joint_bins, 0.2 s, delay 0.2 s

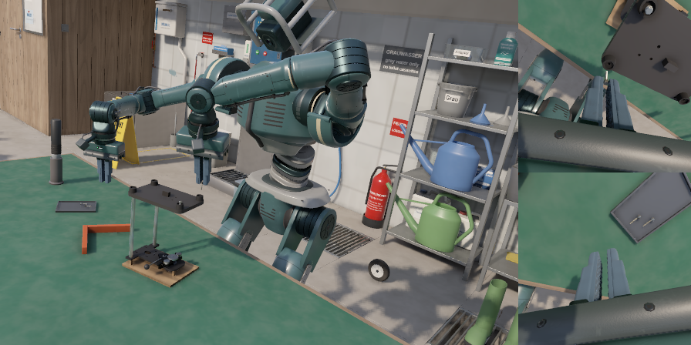R joints 42 63 -49 108 -109 97 6, 399 -343 870, -8 -4 -100, 52 -86 0, 9. L joints 121 28 -123 104 -50 68 88, 393 91 1008, -22 -13 -97, 50 -87 0, 6. Torso joints 402. Base. Camera 1056 824 1348, -73 -62 -30, -67 73 13

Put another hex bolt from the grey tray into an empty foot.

123 128 132 110 131 121 155 21 128 128 128 128 128 128 128 0 128 128 128 128
